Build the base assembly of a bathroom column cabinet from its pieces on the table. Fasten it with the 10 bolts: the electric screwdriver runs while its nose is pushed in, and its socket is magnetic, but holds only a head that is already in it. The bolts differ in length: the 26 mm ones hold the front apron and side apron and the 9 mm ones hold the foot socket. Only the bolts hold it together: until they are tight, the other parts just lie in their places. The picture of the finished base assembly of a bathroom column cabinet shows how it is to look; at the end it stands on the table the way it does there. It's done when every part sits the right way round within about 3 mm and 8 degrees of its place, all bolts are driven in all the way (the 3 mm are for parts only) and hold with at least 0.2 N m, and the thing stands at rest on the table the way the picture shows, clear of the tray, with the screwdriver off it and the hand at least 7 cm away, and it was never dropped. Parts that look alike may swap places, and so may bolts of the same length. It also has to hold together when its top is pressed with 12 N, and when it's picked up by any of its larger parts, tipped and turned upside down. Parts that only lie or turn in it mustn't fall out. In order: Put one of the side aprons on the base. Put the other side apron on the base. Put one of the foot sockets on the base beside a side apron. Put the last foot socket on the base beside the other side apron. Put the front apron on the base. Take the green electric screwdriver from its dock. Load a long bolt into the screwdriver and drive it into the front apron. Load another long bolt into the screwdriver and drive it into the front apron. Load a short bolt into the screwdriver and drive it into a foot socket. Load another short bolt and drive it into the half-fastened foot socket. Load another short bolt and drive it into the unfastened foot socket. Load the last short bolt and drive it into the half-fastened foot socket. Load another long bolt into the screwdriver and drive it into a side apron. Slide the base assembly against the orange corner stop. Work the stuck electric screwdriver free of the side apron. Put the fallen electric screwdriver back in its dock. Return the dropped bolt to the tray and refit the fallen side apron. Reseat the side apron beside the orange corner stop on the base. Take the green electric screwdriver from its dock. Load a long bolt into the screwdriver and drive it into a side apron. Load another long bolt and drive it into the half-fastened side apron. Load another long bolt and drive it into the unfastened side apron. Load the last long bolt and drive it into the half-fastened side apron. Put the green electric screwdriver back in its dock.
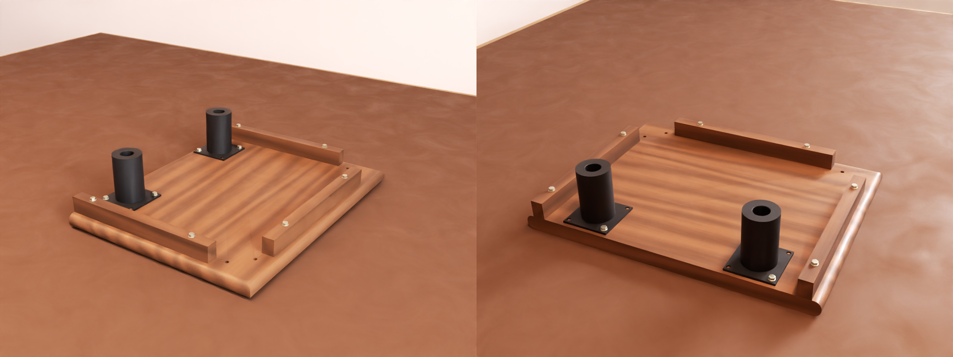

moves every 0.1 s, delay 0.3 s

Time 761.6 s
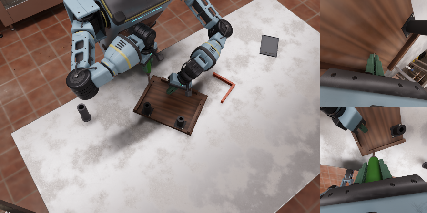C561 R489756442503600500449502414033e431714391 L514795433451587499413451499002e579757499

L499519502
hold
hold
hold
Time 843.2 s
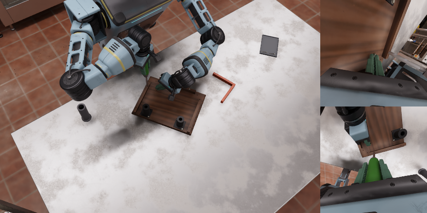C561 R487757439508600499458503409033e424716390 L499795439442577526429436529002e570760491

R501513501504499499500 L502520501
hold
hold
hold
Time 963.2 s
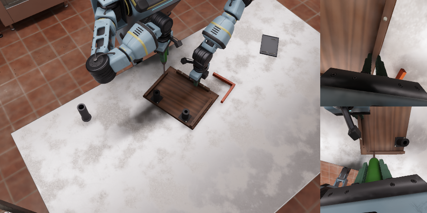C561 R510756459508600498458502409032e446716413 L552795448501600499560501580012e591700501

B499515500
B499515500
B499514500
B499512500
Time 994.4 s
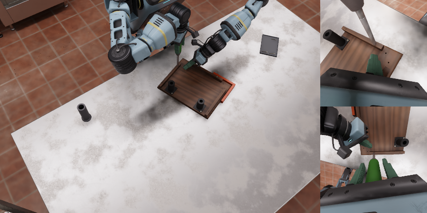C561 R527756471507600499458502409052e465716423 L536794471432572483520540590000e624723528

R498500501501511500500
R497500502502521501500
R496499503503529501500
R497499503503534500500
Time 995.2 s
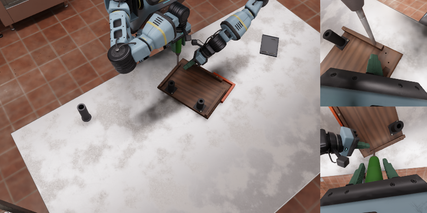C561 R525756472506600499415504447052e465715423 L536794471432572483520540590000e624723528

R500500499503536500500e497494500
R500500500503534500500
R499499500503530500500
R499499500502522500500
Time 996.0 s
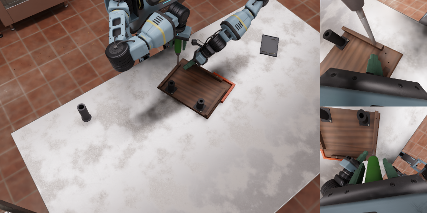C561 R524756472505600501406504535052e463712423 L536794471432572483520540590000e624723528

hold
hold
hold
hold
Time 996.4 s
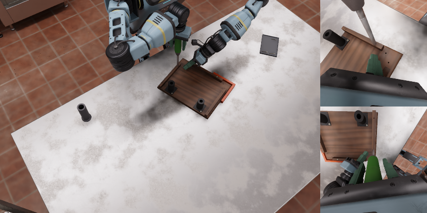C561 R524756473505600500407504536052e464712423 L536794471432572483520540590000e624723528

hold
hold
hold
hold
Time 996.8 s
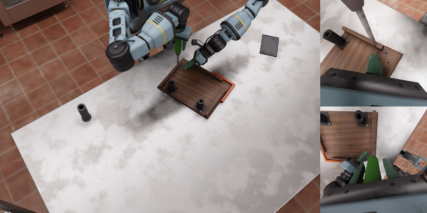C561 R524756473505600500407504536052e464712423 L536794471432572483520540590000e624723528

hold
hold
hold
hold
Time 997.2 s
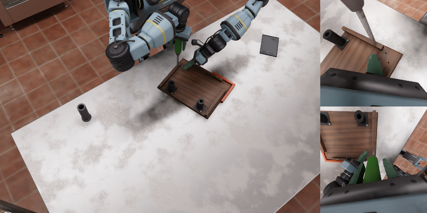C561 R524756473505600500407504536052e464712423 L536794471432572483520540590000e624723528

hold
hold
hold
hold
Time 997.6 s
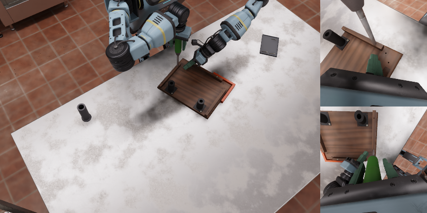C561 R524756473505600500407504536052e464712423 L536794471432572483520540590000e624723528

hold
hold
hold
hold
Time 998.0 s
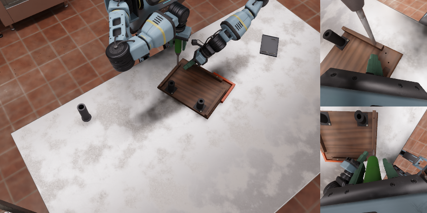C561 R524756473505600500407504536052e464712423 L536794471432572483520540590000e624723528

hold
hold
hold
hold
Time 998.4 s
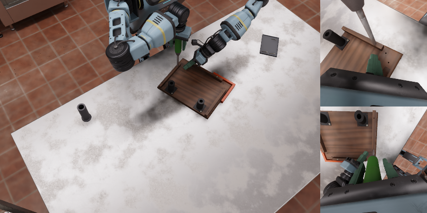C561 R524756473505600500407504536052e464712423 L536794471432572483520540590000e624723528

hold
hold
hold
hold
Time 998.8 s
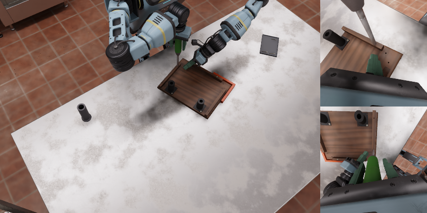C561 R524756473505600500407504536052e464712423 L536794471432572483520540590000e624723528

hold
hold
hold
hold
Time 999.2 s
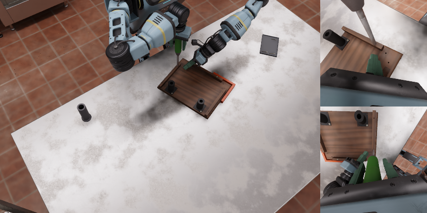C561 R524756473505600500407504536052e464712423 L536794471432572483520540590000e624723528

hold
hold
hold
hold
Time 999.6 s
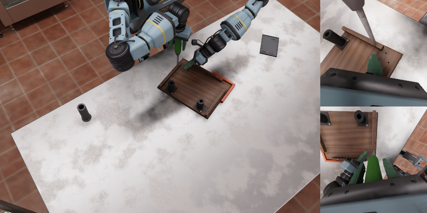C561 R524756473505600500407504536052e464712423 L536794471432572483520540590000e624723528

hold
hold
hold
hold
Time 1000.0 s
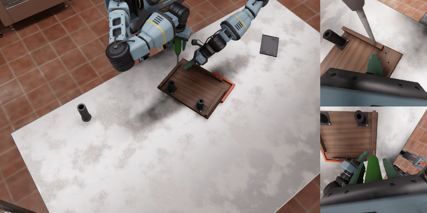C561 R524756473505600500407504536052e464712423 L536794471432572483520540590000e624723528

hold
hold
hold
hold
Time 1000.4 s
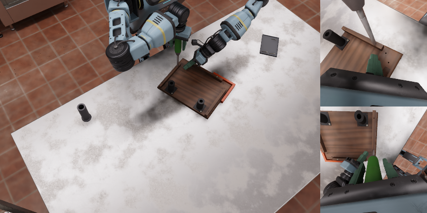C561 R524756473505600500407504536052e464712423 L536794471432572483520540590000e624723528

hold
hold
hold
hold
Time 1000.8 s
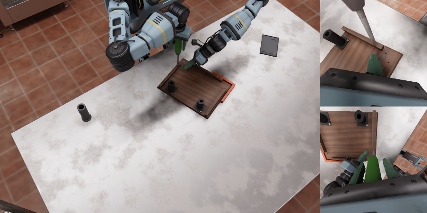C561 R524756473505600500407504536052e464712423 L536794471432572483520540590000e624723528

hold
hold
hold
hold
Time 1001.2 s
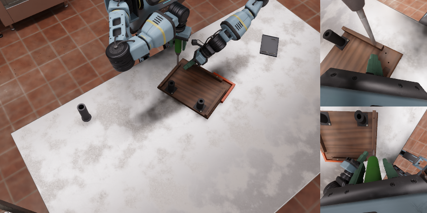C561 R524756473505600500407504536052e464712423 L536794471432572483520540590000e624723528

hold
hold
hold
hold
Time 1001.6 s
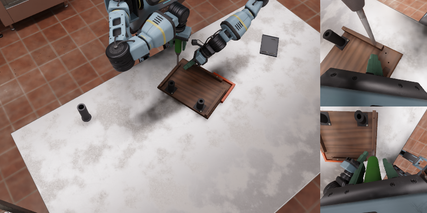C561 R524756473505600500407504536052e464712423 L536794471432572483520540590000e624723528

hold
hold
hold
hold
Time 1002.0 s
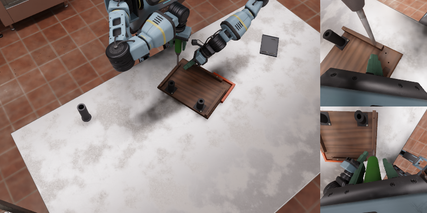C561 R524756473505600500407504536052e464712423 L536794471432572483520540590000e624723528

R500500499500500500460
R500500499500500500460
R500500500500500500460
R499500501500500501490
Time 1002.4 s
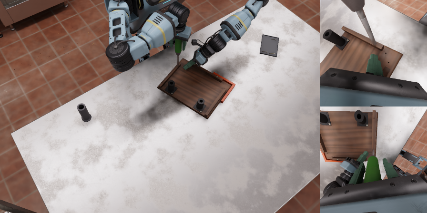C561 R524756472505600500407504536044e463712423 L536794471432572483520540590000e624723528

R499500501501500501490
R499500501501500501490
hold
hold
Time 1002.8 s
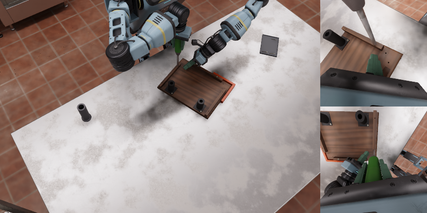C561 R525756472506600500407505537033e463712423 L536794471432572483520540590000e624723528

hold
hold
hold
hold
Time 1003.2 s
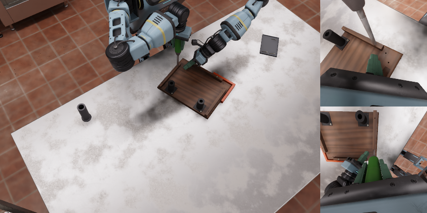C561 R525756472506600500407505537033e463712423 L536794471432572483520540590000e624723528

hold
hold
hold
hold
